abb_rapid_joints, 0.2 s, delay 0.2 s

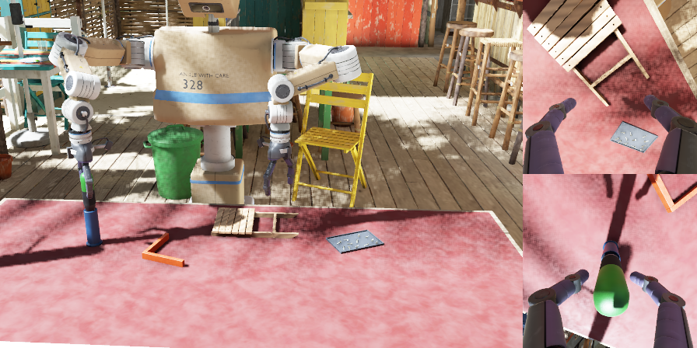R joints 105 29 -124 74 -68 19 106, 471 -322 179, 0 0 -100, 87 50 0, 57, tips 0 -37 146, 0 36 146. L joints 99 33 -111 114 -72 -1 134, 344 234 151, 0 0 -100, -81 59 0, 95, tips 0 56 146, 0 -56 147. Torso joints 540. Base. Camera 1936 257 828, -93 -5 -37, -5 100 0
T_ROB_R: MoveAbsJ [105.1,28.6,-123.5,74.0,-67.6,19.2,105.5], vmax, fine, tool0;
T_ROB_R: g_MoveTo 56.9;
T_ROB_R: Set_thumb [0.0,-37.5,145.8];
T_ROB_R: Set_index [0.0,36.1,146.2];
T_ROB_L: MoveAbsJ [98.7,32.6,-111.1,114.2,-72.2,-0.8,133.9], vmax, fine, tool0;
T_ROB_L: g_MoveTo 95.4;
T_ROB_L: Set_thumb [0.0,56.1,145.9];
T_ROB_L: Set_index [0.0,-55.9,146.9];
Set_torso [540.1];
Set_base [0.0,0.0,0.0];

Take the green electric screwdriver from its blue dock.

T_ROB_R: MoveAbsJ [101.5,28.5,-123.5,72.7,-65.1,17.0,105.3], vmax, fine, tool0;
T_ROB_R: g_MoveTo 52.3;
T_ROB_R: Set_thumb [0.0,-35.4,145.8];
T_ROB_R: Set_index [0.0,36.1,146.9];
T_ROB_L: MoveAbsJ [98.7,32.5,-111.1,114.2,-72.3,-0.8,134.0], vmax, fine, tool0;
T_ROB_L: g_MoveTo 95.2;
T_ROB_L: Set_thumb [0.0,56.7,145.9];
T_ROB_L: Set_index [0.0,-55.4,146.7];
Set_base [0.0,-0.1,0.0];
